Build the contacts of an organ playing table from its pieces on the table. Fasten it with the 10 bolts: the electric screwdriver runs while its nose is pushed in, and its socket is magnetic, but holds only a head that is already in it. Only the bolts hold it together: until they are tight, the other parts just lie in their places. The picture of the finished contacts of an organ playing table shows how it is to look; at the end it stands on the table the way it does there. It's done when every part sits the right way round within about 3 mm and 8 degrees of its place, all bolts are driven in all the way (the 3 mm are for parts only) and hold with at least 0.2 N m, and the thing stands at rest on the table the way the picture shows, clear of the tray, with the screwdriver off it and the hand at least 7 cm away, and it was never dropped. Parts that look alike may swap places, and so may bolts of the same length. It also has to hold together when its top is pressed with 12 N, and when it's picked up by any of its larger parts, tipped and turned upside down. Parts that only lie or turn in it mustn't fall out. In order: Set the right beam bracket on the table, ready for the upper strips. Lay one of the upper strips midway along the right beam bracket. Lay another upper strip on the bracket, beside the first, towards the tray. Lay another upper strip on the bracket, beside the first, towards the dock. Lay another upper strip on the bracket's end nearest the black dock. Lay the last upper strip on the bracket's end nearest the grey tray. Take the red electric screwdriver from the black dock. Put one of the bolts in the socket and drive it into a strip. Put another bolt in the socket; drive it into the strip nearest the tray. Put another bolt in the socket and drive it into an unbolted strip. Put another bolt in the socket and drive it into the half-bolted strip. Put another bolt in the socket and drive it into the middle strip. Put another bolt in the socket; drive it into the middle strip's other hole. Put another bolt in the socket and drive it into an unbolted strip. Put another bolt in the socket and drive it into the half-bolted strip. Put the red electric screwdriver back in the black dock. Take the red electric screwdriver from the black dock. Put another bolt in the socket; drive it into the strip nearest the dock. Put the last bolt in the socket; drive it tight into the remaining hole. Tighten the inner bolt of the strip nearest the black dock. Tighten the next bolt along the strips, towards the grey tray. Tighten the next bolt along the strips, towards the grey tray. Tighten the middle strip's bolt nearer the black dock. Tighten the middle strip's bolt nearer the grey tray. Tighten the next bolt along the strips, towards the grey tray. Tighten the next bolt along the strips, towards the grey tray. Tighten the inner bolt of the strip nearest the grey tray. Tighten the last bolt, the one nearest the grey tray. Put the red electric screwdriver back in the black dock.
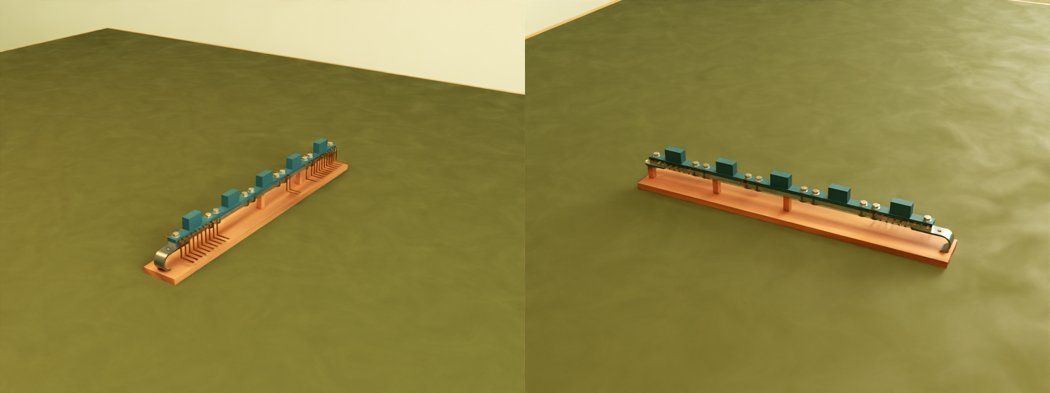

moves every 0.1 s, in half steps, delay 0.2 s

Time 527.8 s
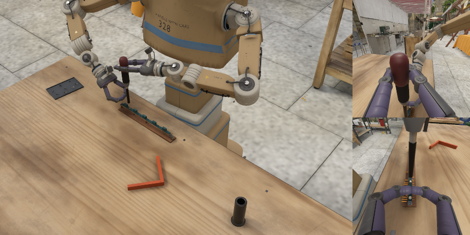C542 R437777588561556444433498426000t500492629i500505629e384716680 L446729591410508543543497590016t500494651i500461657e562724536

R435488540473452563500 L502478502t503449459i497565482
R435492538473446565500e491452508 Lt503450460i497565482
R434492537476444562500 Lt503449459i497565482
R434492535478440562500 L504496499t503450460i497564482
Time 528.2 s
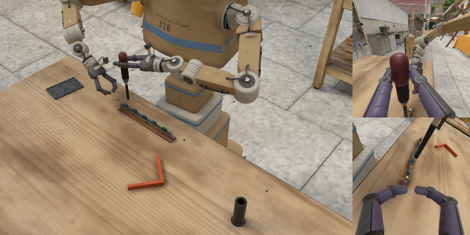C542 R425773595552568448460465415013t500485630i500514630e382707686 L446725591410508543543497590016t500494651i500462657e561721535

R434492537480434561500 Lt503449459i497564482
R432492537482430561500 Lt503450460i497564482
R432490537485428556500 Lt503449459i497564482
R432490537489426553500 L502498502500498500500t503450460i497564482
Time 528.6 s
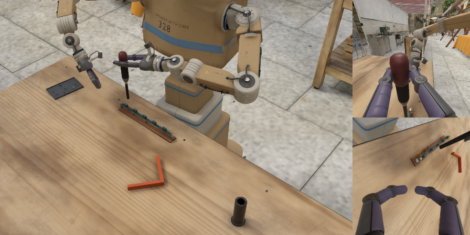C542 R413770602540580455518445418014t500484630i500515631e381699688 L446724591410508543543497590015t500494651i500462657e561721535

R432492537492424551500e499464478 Lt503449459i497564482
R430492537496420550500 L504496501t503450460i497564482
R432492537498418547500 Lt503449459i497564482
R434496537501418543500 Lt503450460i497564482
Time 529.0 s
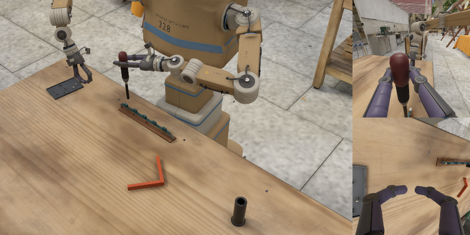C542 R401769611529589465573456448014t500484630i500515631e381693687 L446724591410508543543496590015t500494651i500462657e561721535

R430494537504416540500 Lt503449459i497564483
R432494537508416537500 Lt503450460i497564483
R434494537511416534500e503472467 Lt503449459i497564483
R438498534513422530500 Lt503450460i497565482
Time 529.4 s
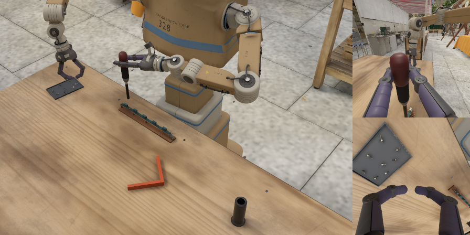C542 R387770621517596478598483502014t500484630i500515631e381687683 L446724591410508543543496590015t500494651i500462657e561721535

R445504530513436522500 Lt503450459i497565482
R460520525511458514500 Lt503450460i497565482
R475532516506480509500 Lt503449459i497565482
R484540512 Lt503450460i497565482
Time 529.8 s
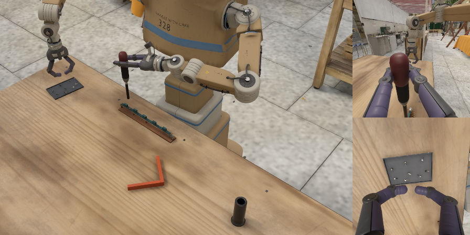C542 R374771630506599492585499553014t500484630i500515631e382683679 L446724591410508543543496590016t500493651i500461657e561720535

R486544511500498502500 Lt503449459i497564482
R488542509 Lt503450460i497564482
R490538508 Lt503449459i497564482
R493530506 Lt503450460i497564482
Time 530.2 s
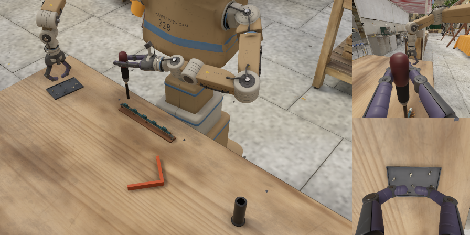C542 R369780634504600495580500560014t500484630i500515631e381687677 L446724591410508543543496590015t500494651i500462657e561720535

R497518505 Lt503449459i497564482
R500506502 Lt503450460i497564482
Lt503449459i497564482
Lt503450460i497564483
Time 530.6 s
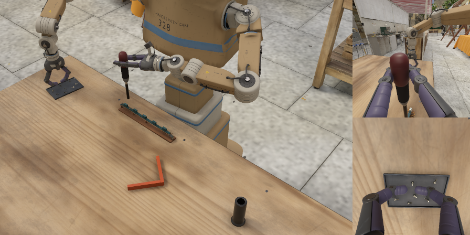C542 R367787635504600495580500561014t500484630i500515631e381691676 L446724591410508543543496590015t500494651i500462657e561720535

R502496502 Lt503449459i497564483
Lt503450460i497564483
Lt503449459i497565483
Lt503450460i497565482
Lt503449459i497565482
Lt503450460i497565482
Lt503449459i497565482
Lt503450460i497564482
Lt503449459i497564482
Lt503450460i497564482
Lt503449459i497564482
Lt503450460i497564482
Lt503449459i497564482
Lt503450460i497564482
Lt503449459i497564482
R504498501 Lt503450460i497564482
R504500501 Lt503449459i497564483
R506504501 Lt503450460i497564483
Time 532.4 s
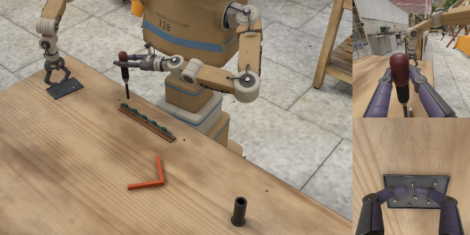C542 R366787635504600495580500560014t500484630i500515631e381691676 L446724591410508543543496590015t500494651i500462657e561720535

R508506500 Lt503449459i497564483
R508506500 Lt503450460i497565482
R506506501 Lt503450459i497565482
R504504501 Lt503450460i497565482
